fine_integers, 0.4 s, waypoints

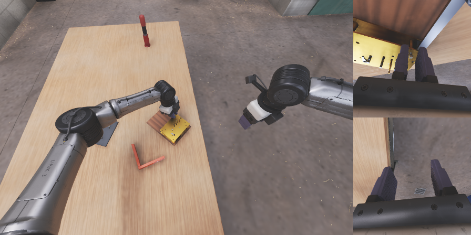R 450 -251 282, 0 0 -100, 46 -89 0, 60. L 585 36 66, -8 -18 -98, 89 -45 1, 16. Base. Head 2 62. Camera 224 2 706, 47 2 -88, 3 -100 0
45047,-25063,28181,-30498,-7406,11,5983,58522,3594,6616,25733,15820,-2532,1562,0,0,0,348,10833

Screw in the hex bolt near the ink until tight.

45050,-25063,28182,-30487,-7391,24,5983,58922,4438,10518,25734,15832,-2546,3280,-3,3,-1,323,10820
